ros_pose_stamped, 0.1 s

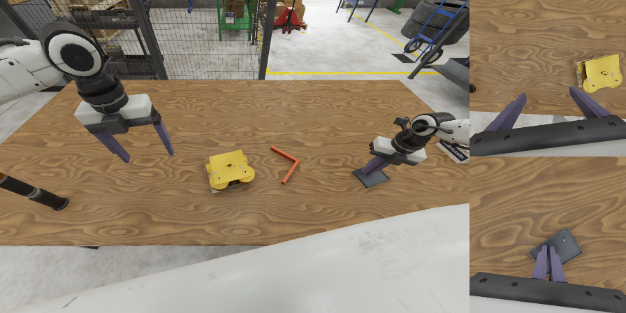R 353 -599 16, 3 -2 -100, -57 -82 0, 6. L 459 166 209, 0 0 -100, 0 -100 0, 110. Base. Head -12 54. Camera 142 -15 569, 58 -12 -81, -21 -98 0
right_pose: {position: {x: 0.3534, y: -0.5986, z: 0.0156}, orientation: {x: 0.955, y: -0.297, z: 0.015, w: 0.004}}
right_gripper: {position: 0.0060}
left_pose: {position: {x: 0.4592, y: 0.1664, z: 0.2090}, orientation: {x: 1.000, y: -0.001, z: 0.001, w: 0.002}}
left_gripper: {position: 0.1103}
base: {forward: 0.0000, left: 0.0000, turn_left: 0.000}
head: {pan: -0.208, tilt: 0.941}

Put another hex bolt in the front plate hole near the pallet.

right_pose: {position: {x: 0.3549, y: -0.5959, z: 0.0226}, orientation: {x: 0.955, y: -0.297, z: 0.017, w: 0.004}}
right_gripper: {position: 0.0000}
